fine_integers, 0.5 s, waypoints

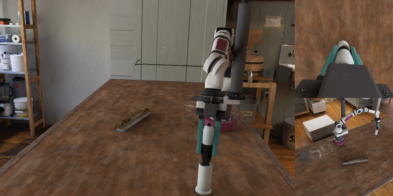R 139 581 134, 6 26 -96, 97 -23 0, 30. Camera 251 1308 470, 8 -96 -25, -100 -9 2
13916,58141,13361,-23205,-18344,-3145,3014

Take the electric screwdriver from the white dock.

13818,58130,17337,-23165,-18313,-3185,2027
